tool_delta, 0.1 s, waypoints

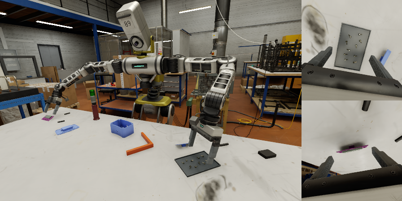R -806 357 1030, -24 82 -52, 91 0 -43, 108. L 175 354 474, -23 97 -8, -32 0 95, 105. Base. Camera 406, -1 28 96, 100 5 0

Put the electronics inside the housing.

R499502517500500499500 L500500500500500500500 B500500500
